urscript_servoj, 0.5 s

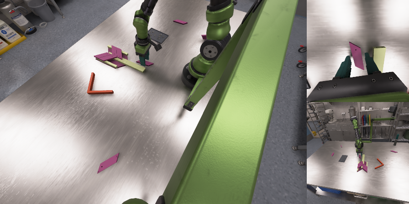R joints 6 21 19 130 -22 35 6, 307 62 784, 0 0 -100, -16 99 0, 42. Camera 11 450 1282, 21 -34 -92, -85 -52 0
servoj([0.1106, 0.3717, 0.3382, 2.2663, -0.3873, 0.6155, 0.0986])
rq_move(141)

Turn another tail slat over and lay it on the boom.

servoj([0.1005, 0.3943, 0.3252, 2.2703, -0.3953, 0.5852, 0.1192])
rq_move(162)
